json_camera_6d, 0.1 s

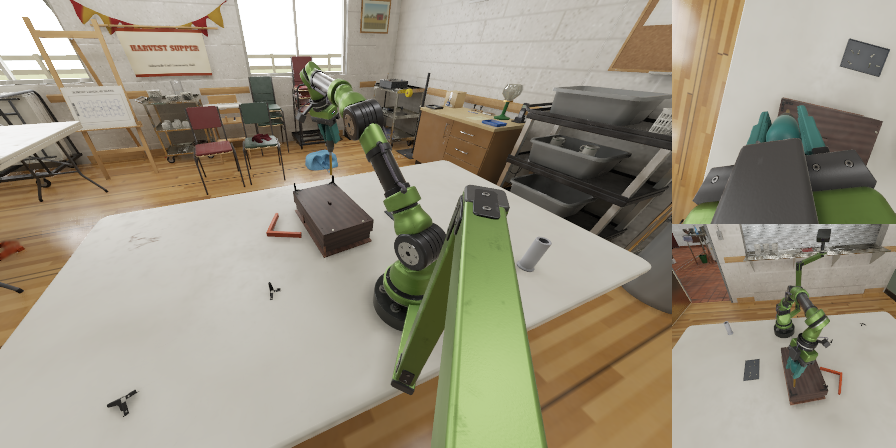R -17 -327 869, 26 58 78, 75 39 -54, 39. Camera 561, 0 -80 -60
{"arm": {"position": [-0.017, -0.327, 0.869], "rotation": [0.608, -0.721, 0.332, 0.751, 0.386, -0.536], "gripper": 0.039}}

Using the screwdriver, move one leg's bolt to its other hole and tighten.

{"arm": {"position": [-0.021, -0.315, 0.877], "rotation": [0.590, -0.732, 0.340, 0.768, 0.379, -0.515], "gripper": 0.029}}
